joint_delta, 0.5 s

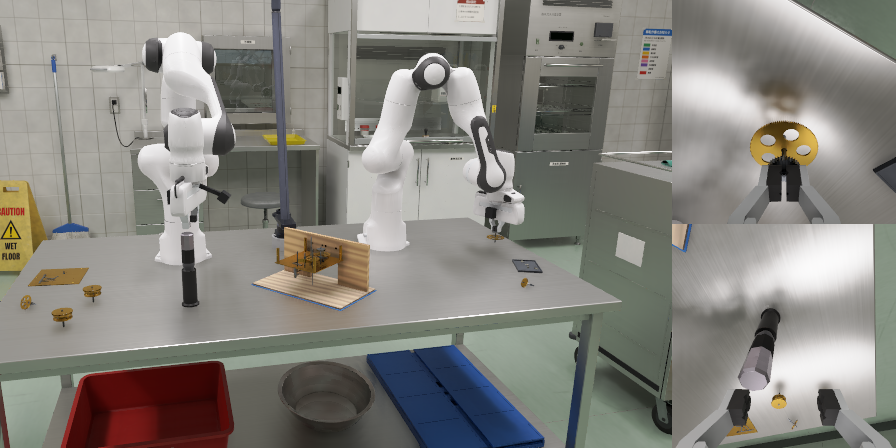R joints -14 -12 16 145 5 46 -72, 500 -339 249, 0 0 -100, 95 -32 0, 52. L joints -42 11 -28 154 20 17 25, 163 749 75, 0 0 -100, 91 41 0, 3. Camera 2079 -364 663, -93 25 -26, 25 97 2

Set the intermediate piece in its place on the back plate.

L522470466506447520538501
